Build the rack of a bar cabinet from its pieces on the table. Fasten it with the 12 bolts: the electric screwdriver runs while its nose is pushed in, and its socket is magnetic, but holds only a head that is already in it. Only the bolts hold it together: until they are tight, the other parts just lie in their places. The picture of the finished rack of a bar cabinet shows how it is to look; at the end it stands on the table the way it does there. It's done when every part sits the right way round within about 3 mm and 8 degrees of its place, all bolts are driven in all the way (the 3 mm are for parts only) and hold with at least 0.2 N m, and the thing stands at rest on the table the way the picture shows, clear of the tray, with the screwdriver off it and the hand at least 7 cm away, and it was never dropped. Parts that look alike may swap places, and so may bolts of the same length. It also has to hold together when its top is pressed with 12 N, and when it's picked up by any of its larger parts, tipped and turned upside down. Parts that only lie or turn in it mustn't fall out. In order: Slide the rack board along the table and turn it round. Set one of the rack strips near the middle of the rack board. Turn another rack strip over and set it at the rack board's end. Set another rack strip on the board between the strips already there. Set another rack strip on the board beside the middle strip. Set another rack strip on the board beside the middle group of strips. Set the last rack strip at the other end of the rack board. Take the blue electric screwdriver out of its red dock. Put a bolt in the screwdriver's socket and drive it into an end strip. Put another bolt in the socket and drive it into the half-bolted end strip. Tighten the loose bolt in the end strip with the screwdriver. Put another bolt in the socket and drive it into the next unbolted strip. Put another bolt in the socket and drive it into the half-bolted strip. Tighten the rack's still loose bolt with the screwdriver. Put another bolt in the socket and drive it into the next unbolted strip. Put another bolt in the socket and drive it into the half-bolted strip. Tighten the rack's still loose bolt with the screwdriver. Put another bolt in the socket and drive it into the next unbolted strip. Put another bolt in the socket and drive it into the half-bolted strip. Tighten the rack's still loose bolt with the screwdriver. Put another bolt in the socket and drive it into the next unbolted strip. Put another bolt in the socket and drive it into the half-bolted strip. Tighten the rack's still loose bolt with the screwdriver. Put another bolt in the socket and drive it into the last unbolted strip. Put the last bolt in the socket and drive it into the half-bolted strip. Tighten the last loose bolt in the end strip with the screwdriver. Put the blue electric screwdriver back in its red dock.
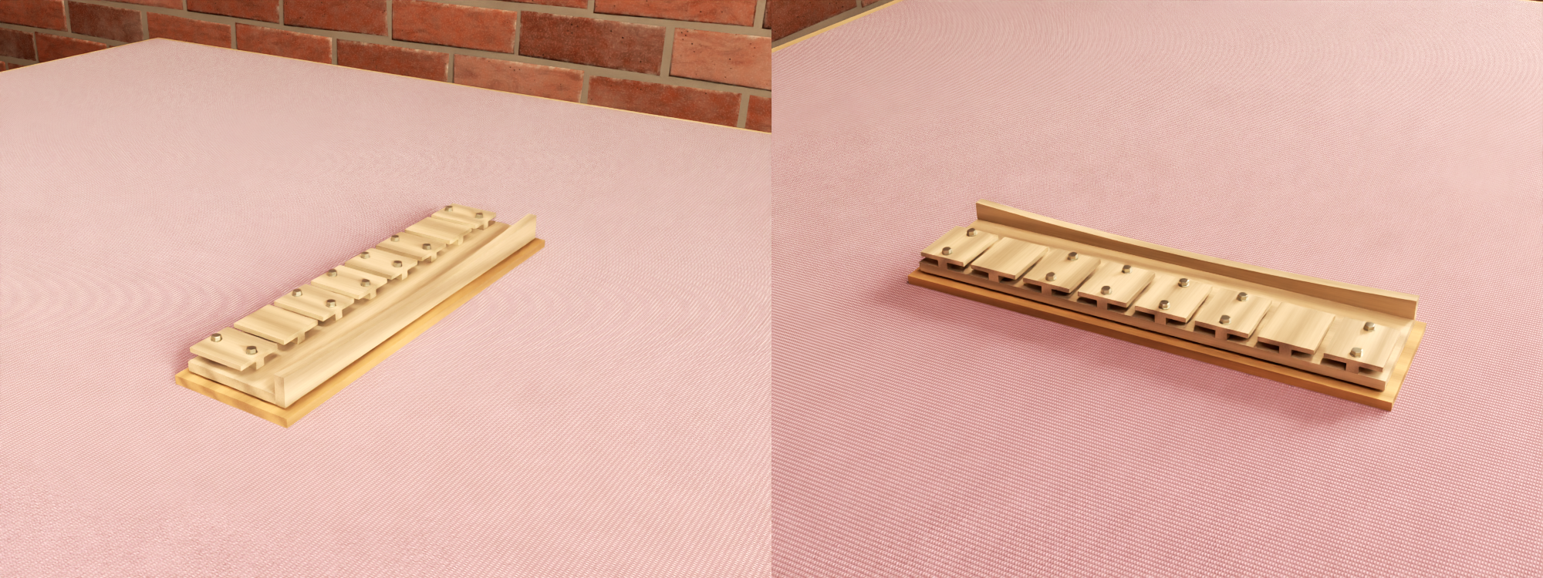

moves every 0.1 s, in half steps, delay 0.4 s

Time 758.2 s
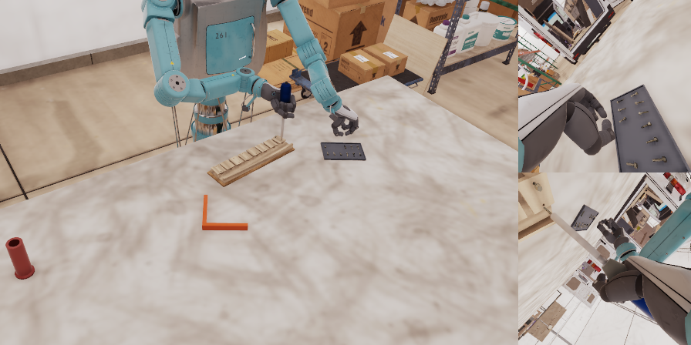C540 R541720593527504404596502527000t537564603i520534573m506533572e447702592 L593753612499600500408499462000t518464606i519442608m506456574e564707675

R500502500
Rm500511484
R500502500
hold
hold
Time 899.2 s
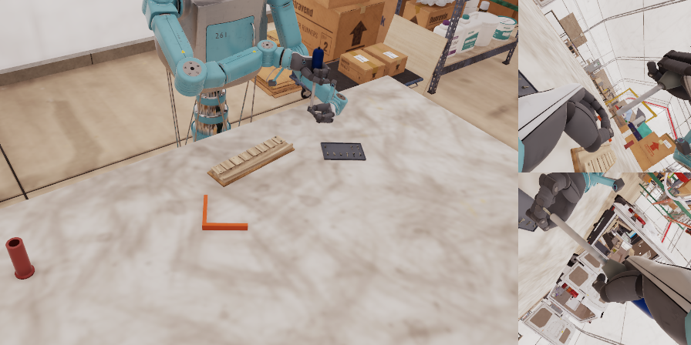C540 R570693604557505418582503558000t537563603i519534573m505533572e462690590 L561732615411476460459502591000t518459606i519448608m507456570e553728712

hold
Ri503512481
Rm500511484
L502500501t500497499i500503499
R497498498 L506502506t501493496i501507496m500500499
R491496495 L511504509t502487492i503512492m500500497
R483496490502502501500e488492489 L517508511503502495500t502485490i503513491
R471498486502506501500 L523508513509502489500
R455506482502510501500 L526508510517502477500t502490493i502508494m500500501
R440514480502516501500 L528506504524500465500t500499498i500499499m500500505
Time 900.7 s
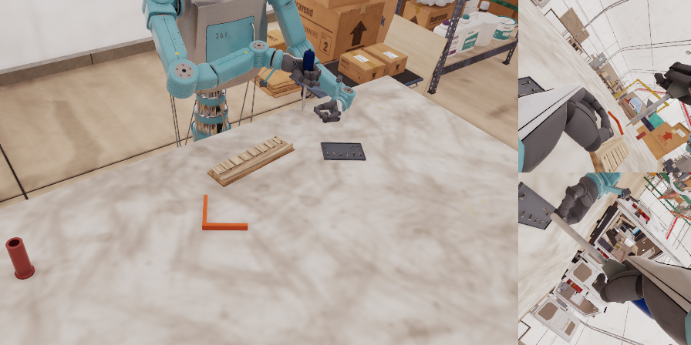C540 R560694599552506415585502552000t537563603i520534573m506533572e455691588 L567735618409495460460498591000t518459606i519449607m507457569e560725716

R427542475500520500500i502513482e446520507 L507518492531478435500
R436546478502514501500 L507520492535474441500
R446548482502508501500 L509524489540468449500
R457548483 L509526489543458455500
R468544487 L508526490545452463500
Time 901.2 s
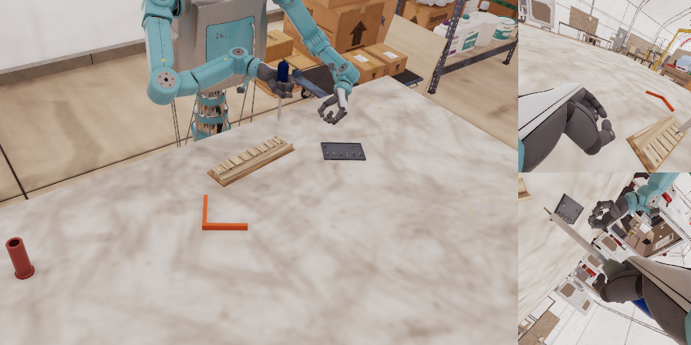C540 R536702592533506406594503533000t537563603i520534573m506533572e440698588 L572740615428557460448494585000t518464606i518442608m506457574e575716725

R478534490 L507524492546446471500
R487526495e486500501 L505522491543440476500
R495518497m499511484 L502520492538438480500
R499510497 L501518494532442483500
R500506500 L502514497524452486500
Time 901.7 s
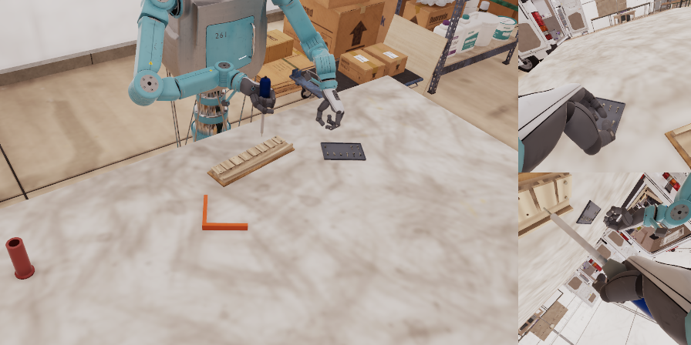C540 R523714587526506404596503527000t537563603i519534573m506533572e426701590 L576748613472592474422494563000t517464606i518442608m506457574e571719713

R501504503 L502510497517464489500
L499508497510480494500
Rm500511485 L498504499505492496500
hold
hold
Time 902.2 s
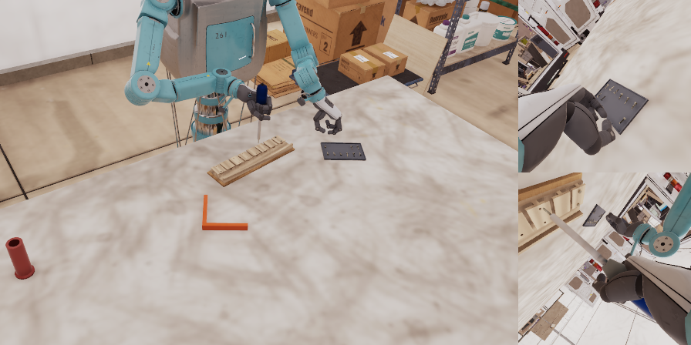C540 R521719586526506404596503527000t537563603i519534573m505533572e424702590 L578752612496600496401497514000t518464606i518442608m506457574e560719690

Rm501511485
hold
hold
hold
hold
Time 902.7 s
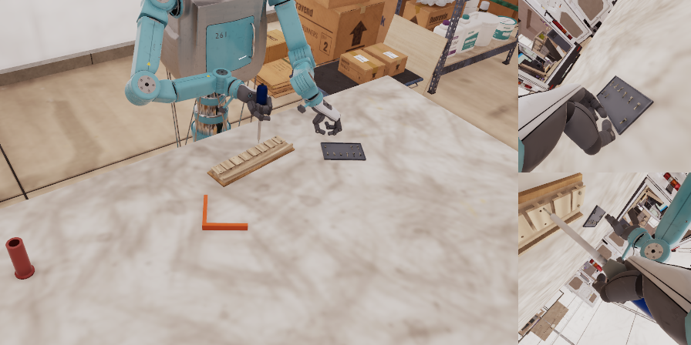C540 R521719587526506404596503527000t537563603i519534573m505533572e424702590 L578753612500600500400500505000t518464606i518442608m506457574e558718686

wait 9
Rm500511485
hold
hold
hold
Ri503513483
hold
hold
hold
hold
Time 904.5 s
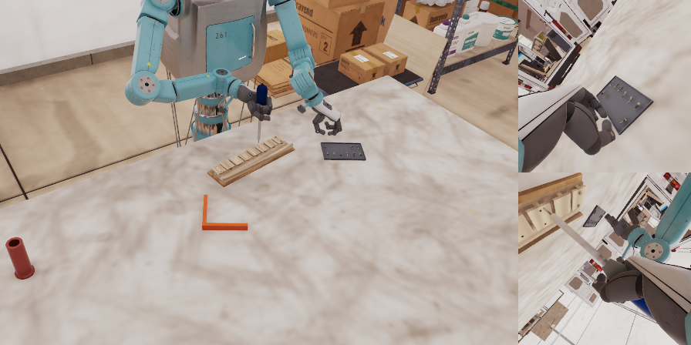C540 R521719587526506404596503527000t537563603i519534573m506533572e424702590 L578753612500600500400500505000t518464606i518442608m506457574e558718686

hold
hold
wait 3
Ri503512482
hold
hold
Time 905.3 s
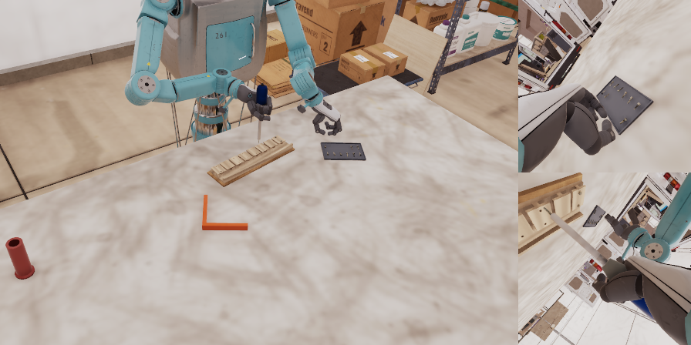C540 R521719587526506404596503527000t537563603i520534573m506533572e424702590 L578753612500600500400500505000t518464606i518442608m506457574e558718686

Rm499511484
hold
hold
Ri502512482
hold
Rm500511484
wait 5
Rm501511484
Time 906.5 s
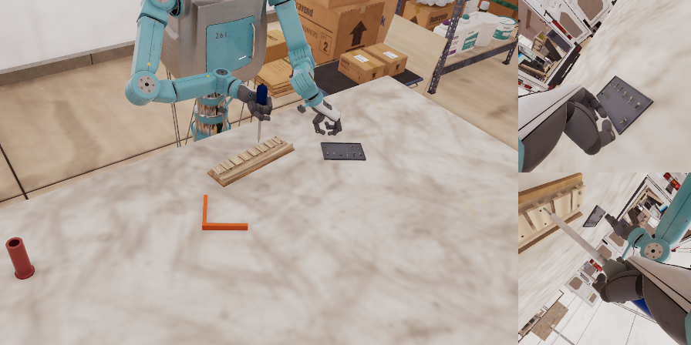C540 R521719587526506404596503527000t537563603i519534573m505533572e424702590 L578753612500600500400500505000t518464606i518442608m506457574e558718686

hold
hold
hold
hold
hold
hold
Rm500511484
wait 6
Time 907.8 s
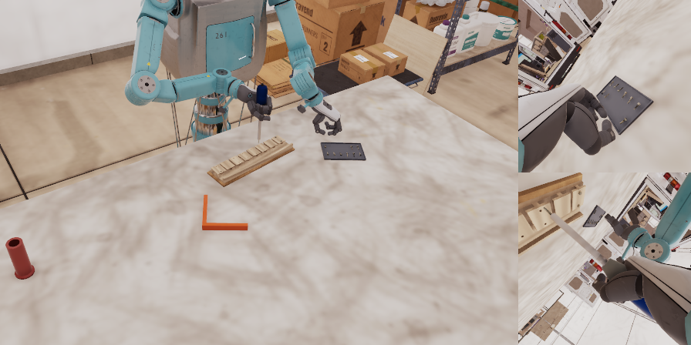C540 R521719587526506404596503527000t537563603i519534573m506533572e424702590 L578753612500600500400500505000t518464606i518442608m506457574e558718686

hold
hold
hold
hold
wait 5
Rm499511484
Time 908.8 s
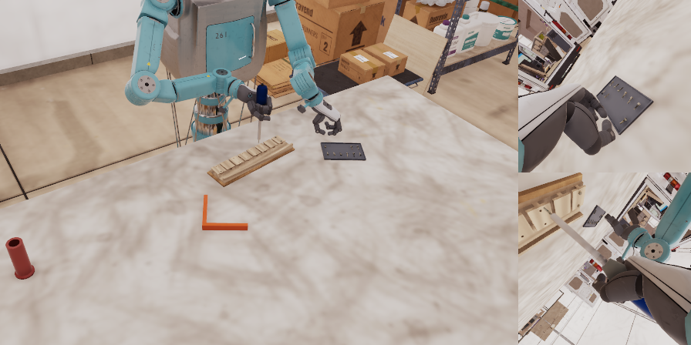C540 R521719587526506404596503527000t537563603i519534573m506533572e424702590 L578753612500600500400500505000t518464606i518442608m506457574e558718686

hold
hold
hold
Rm500511484
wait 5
Rm501511484
hold
hold
hold
hold
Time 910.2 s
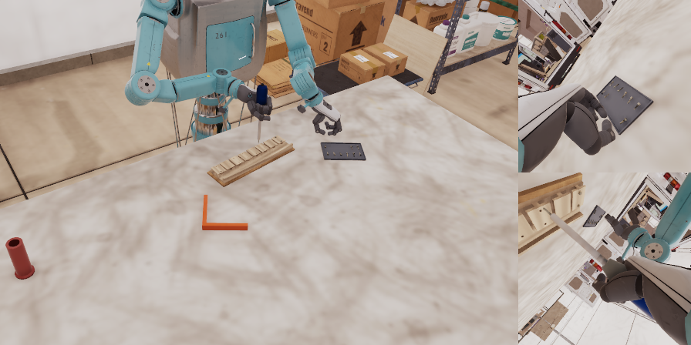C540 R521719587526506404596503527000t537563603i519534573m505533572e424702590 L578753612500600500400500505000t517464606i518442608m506457574e558718686

hold
hold
hold
Rm500511484
hold
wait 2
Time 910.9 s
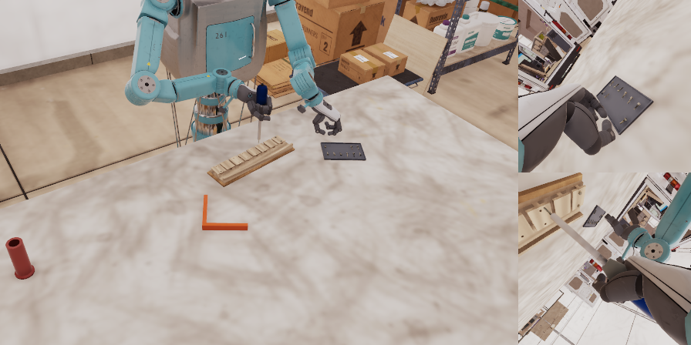C540 R521719587526506404596503527000t537563603i519534573m506533572e424702590 L578753612500600500400500505000t517464606i518442608m506457574e558718686

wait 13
R500498496m499511484
R503498490
R504500489
R501502494
R499502497m500511484
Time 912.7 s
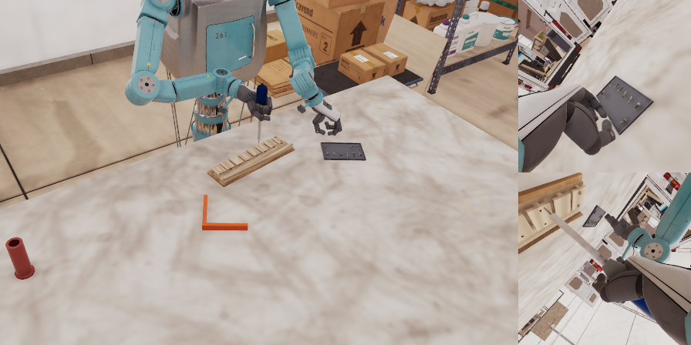C540 R521719587526506404596503527000t537563603i519534573m506533572e424702590 L578753612500600500400500505000t517464606i518442608m506457574e558718686

R500502500
R500502500
R502502501
R500502500
R499502502m501511484
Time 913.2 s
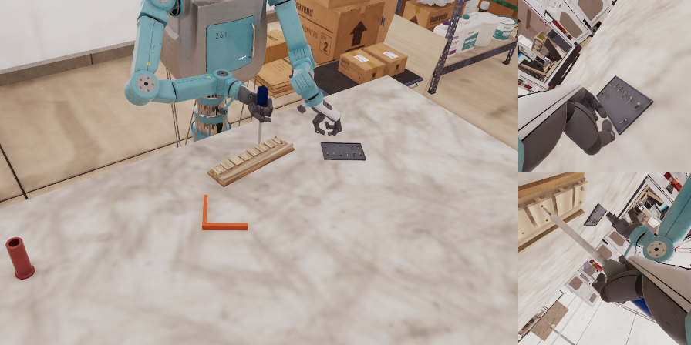C540 R522720585526506404596503527000t537563603i519534573m505533572e424701590 L578753612500600500400500505000t518464606i518442608m506457574e558718686

hold
R500502500
hold
R500502500
hold
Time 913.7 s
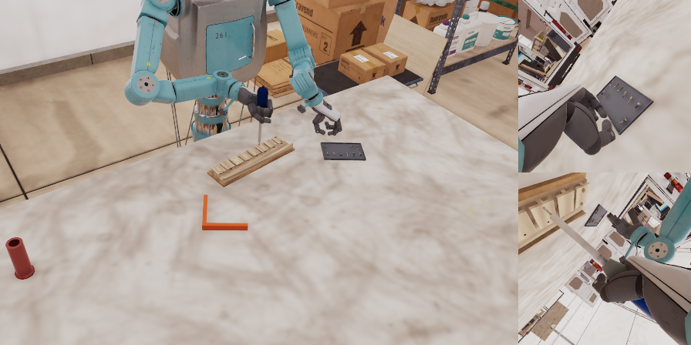C540 R522721585526506404596503527000t537563603i519534573m506533572e424702590 L578753612500600500400500505000t518464606i518442608m506457574e558718686

hold
hold
Rm500511484
hold
hold
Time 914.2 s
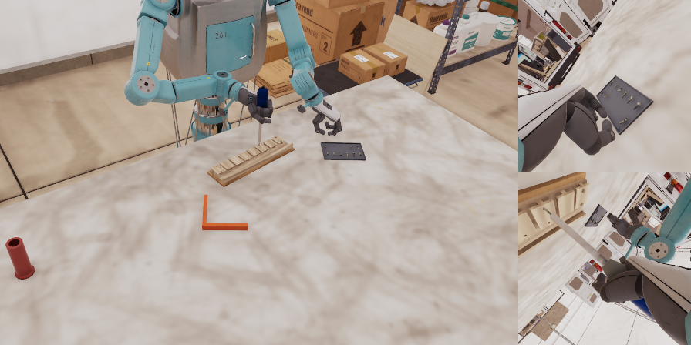C540 R522721585526506404596503527000t537563603i519534573m506533572e424702590 L578753612500600500400500505000t518464606i518442608m506457574e558718686

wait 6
R500498500
R500496500
R500494500
R499492502
R499490506 L500500500
R497490510
R498494508
hold
hold
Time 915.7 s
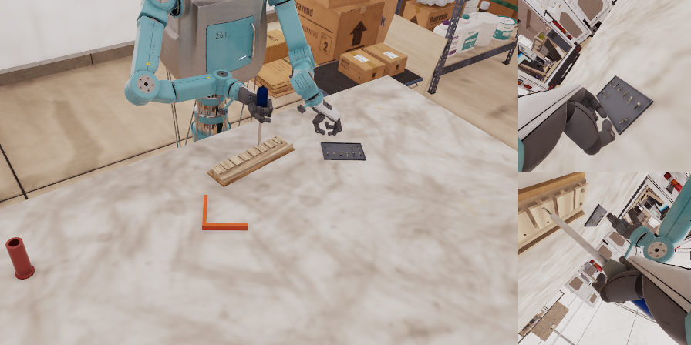C540 R522720585526506404596503527000t537563603i519534573m506533572e424702590 L578753612500600500400500505000t518464606i518442608m506457574e558718686

hold
hold
hold
hold
hold
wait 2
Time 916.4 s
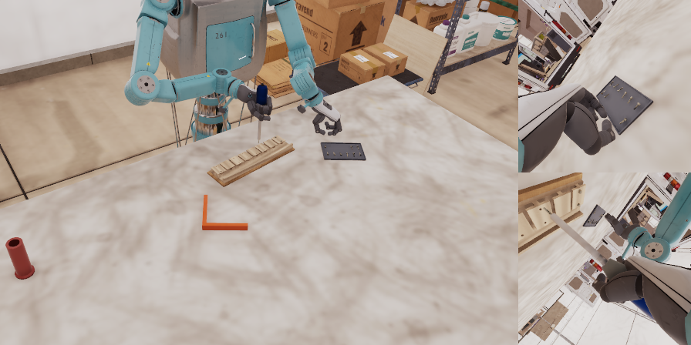C540 R521719586526506404596503527000t537563603i519534573m506533572e424702590 L578753612500600500400500505000t517464606i518442608m506457574e558718686

hold
hold
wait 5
Ri503512481
hold
Rm500511485
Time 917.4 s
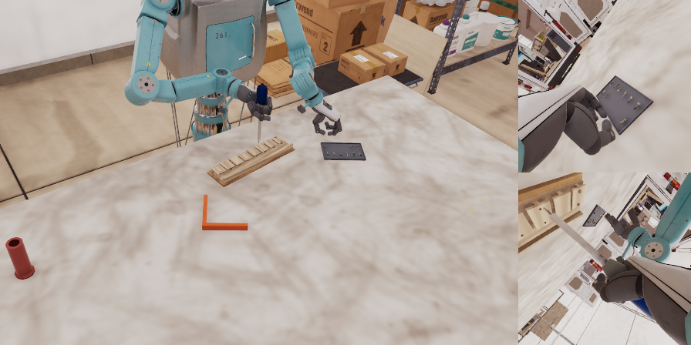C540 R521719586526506404596503527000t537563603i519534573m506533572e424702590 L578753612500600500400500505000t517464606i518442608m506457574e558718686

hold
hold
Ri502512482
hold
hold
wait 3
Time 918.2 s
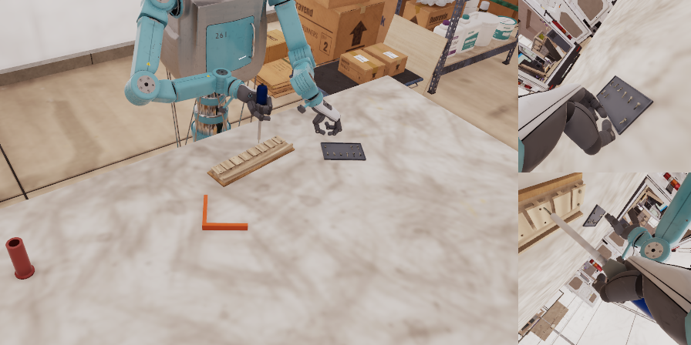C540 R521719586526506404596503527000t537563603i519534573m506533572e424702590 L578753612500600500400500505000t518464606i518442608m506457574e558718686

hold
hold
hold
hold
hold
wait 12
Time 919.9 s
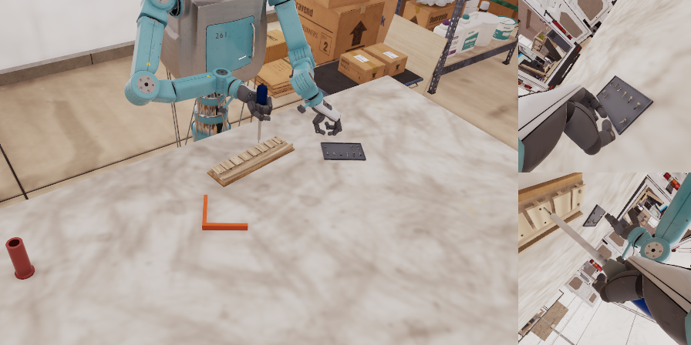C540 R521719586526506404596503527000t537563603i519534573m505533572e424702590 L578753612500600500400500505000t517464606i518442608m506457574e558718686

Ri502513482
hold
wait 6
Ri503513482
hold
hold
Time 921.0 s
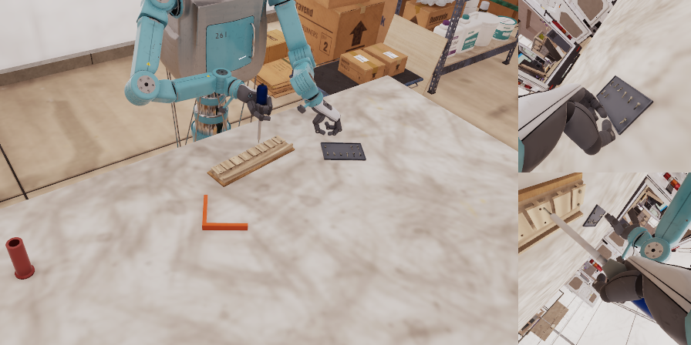C540 R521719586526506404596503527000t537563603i519534573m505533572e424702590 L578753612500600500400500505000t517464606i518442608m506457574e558718686

hold
hold
hold
hold
hold
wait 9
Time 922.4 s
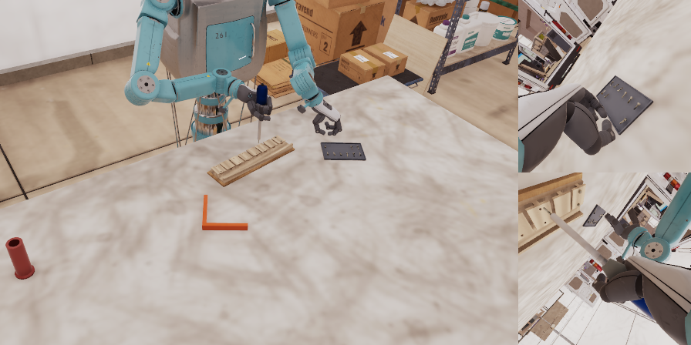C540 R521719586526506404596503527000t537563603i519534573m505533572e424702590 L578753612500600500400500505000t517464606i518442608m506457574e558718686

hold
Ri502513483
hold
hold
hold
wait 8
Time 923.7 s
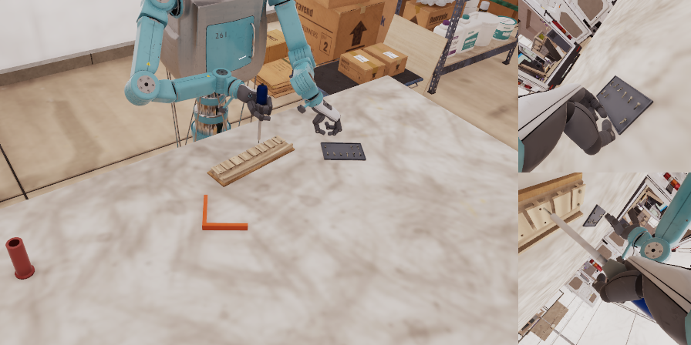C540 R521719586526506404596503527000t537563603i519534573m505533572e424702590 L578753612500600500400500505000t517464606i518442608m506457574e558718686

hold
hold
hold
Ri503512482
hold
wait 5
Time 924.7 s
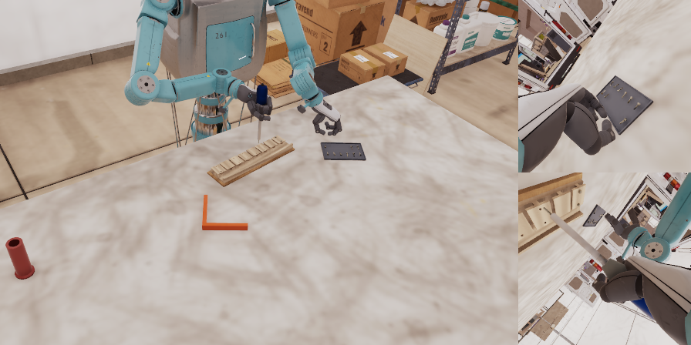C540 R521719586526506404596503527000t537563603i520534573m505533572e424702590 L578753612500600500400500505000t518464606i518442608m506457574e558718686

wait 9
R501498498
R502498492m500511484
R503500490
R501502494
R501502498
R500502500
R500502500
R500504500i502513482
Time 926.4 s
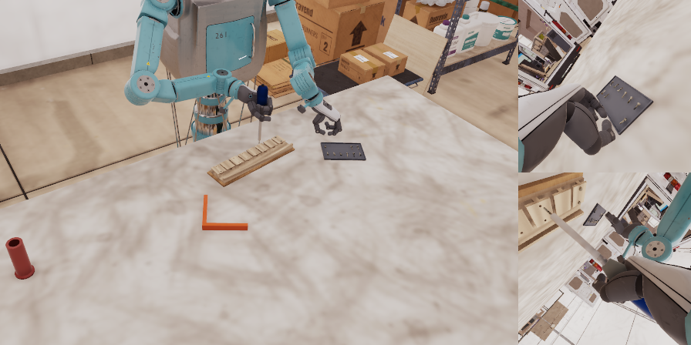C540 R522719585526506404596503527000t537563603i520534573m505533572e424701590 L578753612500600500400500505000t518464606i518442608m506457574e558718686

hold
R497502501
hold
R500502500
hold
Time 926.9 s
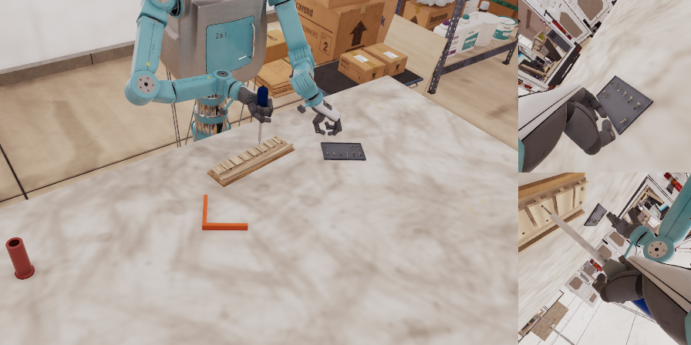C540 R522720585526506404596503527000t537563603i520534573m505533572e424702590 L578753612500600500400500505000t518464606i518442608m506457574e558718686

hold
R500502500
hold
hold
hold
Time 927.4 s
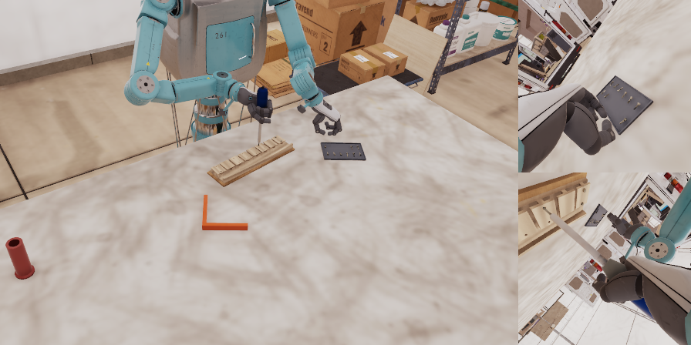C540 R522721585526506404596503527000t537563603i519534573m505533572e424702590 L578753612500600500400500505000t518464606i518442608m506457574e558718686

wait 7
R500500500
R500498500i503512482
R501494503
R501492503e505496496
R500490504
R498492508
R497494510
hold
hold
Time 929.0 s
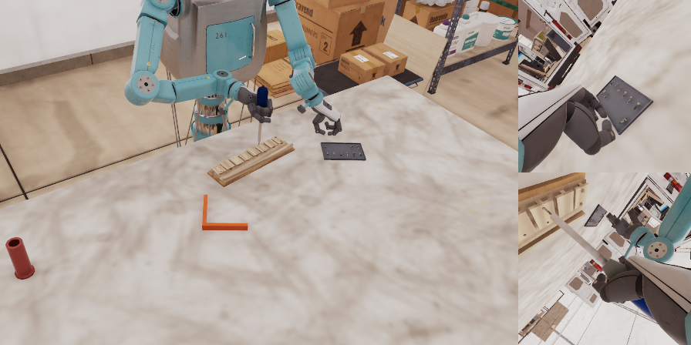C540 R522720585527506404596503527000t537563603i520534573m505533572e424702590 L578753612500600500400500505000t517464606i518442608m506457574e558718686

hold
hold
hold
hold
hold
hold
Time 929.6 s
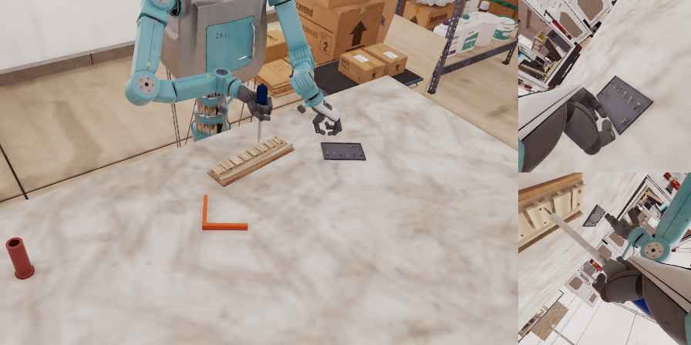C540 R522719586526506404596503527000t537563603i520534573m505533572e424702590 L578753612500600500400500505000t518464606i518442608m506457574e558718686

hold
hold
hold
Ri502512482
hold
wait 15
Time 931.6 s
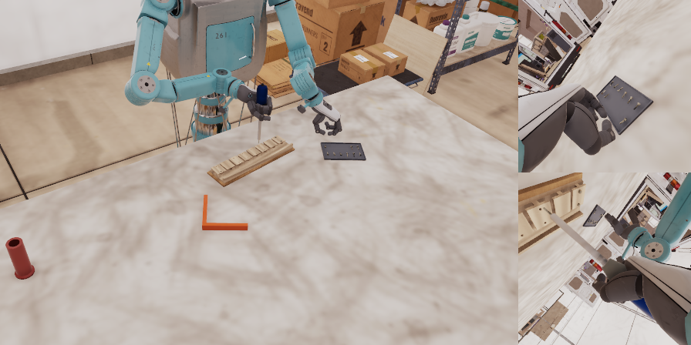C540 R522719586526506404596503527000t537563603i519534573m505533572e424702590 L578753612500600500400500505000t518464606i518442608m506457574e558718686

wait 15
Rm501511484
hold
hold
hold
hold
hold
hold
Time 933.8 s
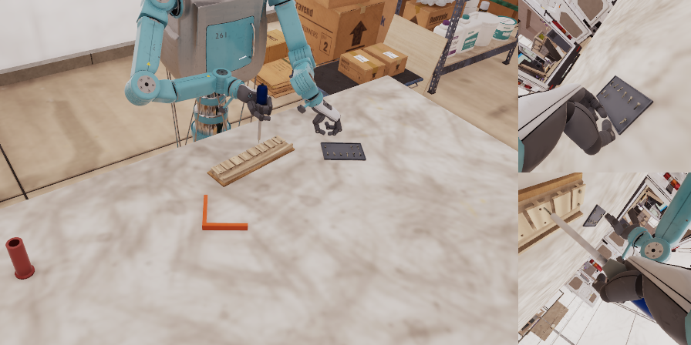C540 R522719586526506404596503527000t537563603i519534573m506533572e424702590 L578753612500600500400500505000t518464606i518442608m506457574e558718686

hold
Rm500511484
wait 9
Rm500511484
hold
hold
hold
hold
hold
hold
hold
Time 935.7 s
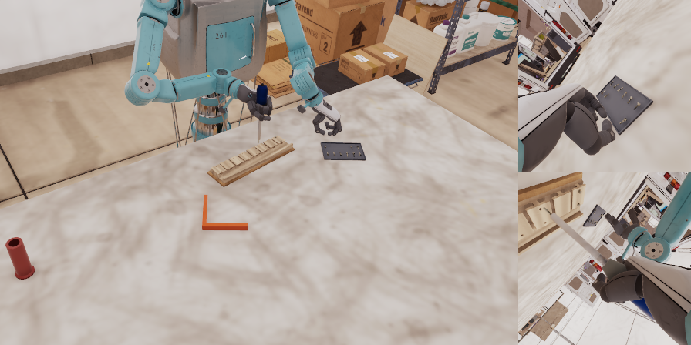C540 R522719586526506404596503527000t537563603i519534573m506533572e424702590 L578753612500600500400500505000t517464606i518442608m506457574e558718686

hold
hold
Rm499511485
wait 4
Rm500511484
hold
hold
hold
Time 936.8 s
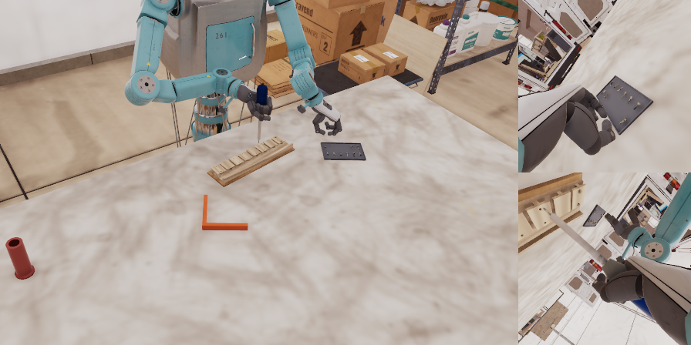C540 R522719586526506404596503527000t537563603i519534573m505533572e424702590 L578753612500600500400500505000t517464606i518442608m506457574e558718686

Rm501511484
hold
hold
Ri503512481
hold
hold
hold
hold
hold
hold
Rm500511485
hold
Ri502512482
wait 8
R501500498
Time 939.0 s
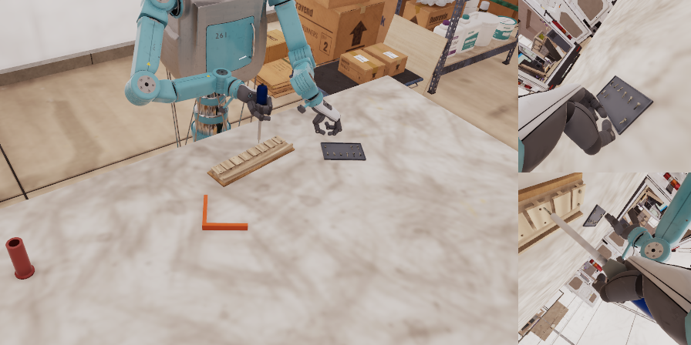C540 R522719586526506404596503527000t537563603i519534573m506533572e424702590 L578753612500600500400500505000t518464606i518442608m506457574e558718686

R502500492
R502498488
Rm499511485
R499500497
R499502502i503513482
R499504502m500511485
R501504503
hold
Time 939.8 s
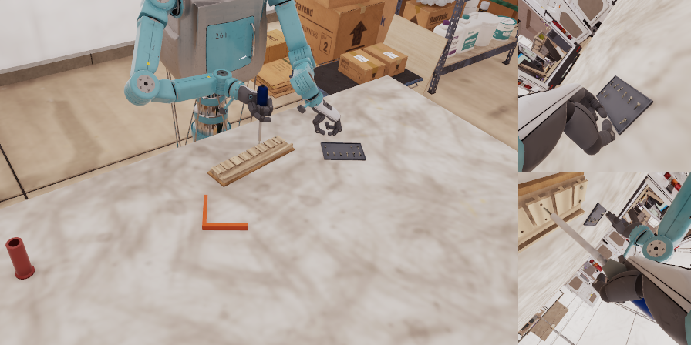C540 R522719585526506404596503527000t537563603i519534573m505533572e424701590 L578753612500600500400500505000t517464606i518442608m506457574e558718686

R502502501
R500502500
R500502500
hold
R500500500
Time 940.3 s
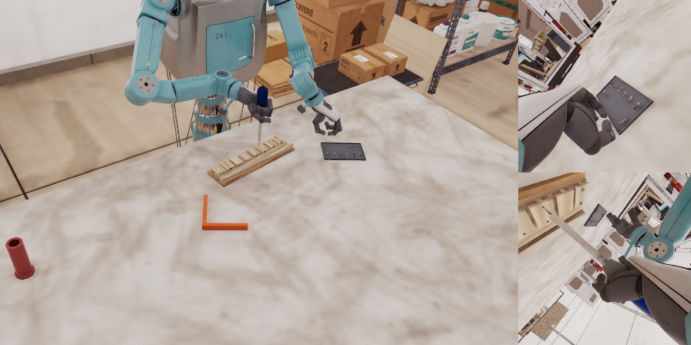C540 R522720585526506404596503527000t537563603i520534573m505533572e424702590 L578753612500600500400500505000t517464606i518442608m506457574e558718686

R497502501
Rm501511485
hold
hold
hold
Ri502513482
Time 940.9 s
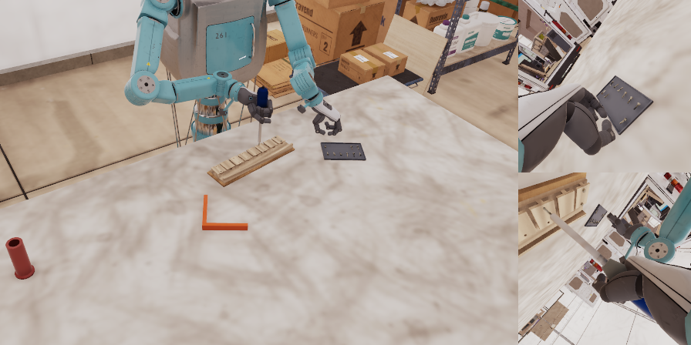C540 R522721585526506404596503527000t537563603i520534573m505533572e424702590 L578753612500600500400500505000t518464606i518442608m506457574e558718686

Rm500511485
hold
hold
R500500500
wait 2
R500498500
R500494500
R500492500i503513483
R501490503
R498492508
R497494510
